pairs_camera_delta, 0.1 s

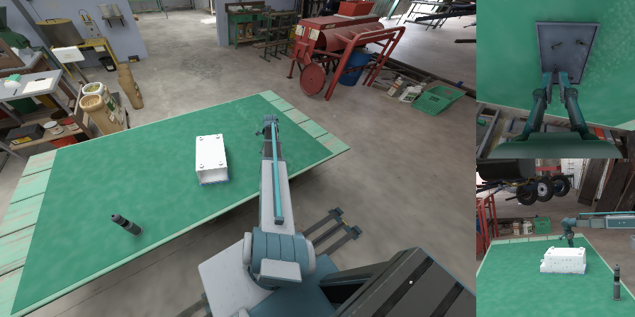R 219 -49 1050, 17 72 67, 55 -63 54, 11. Base. Head -28 50. Camera 806, 0 -65 -76

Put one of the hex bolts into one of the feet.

position x=+5 y=+4 z=+0
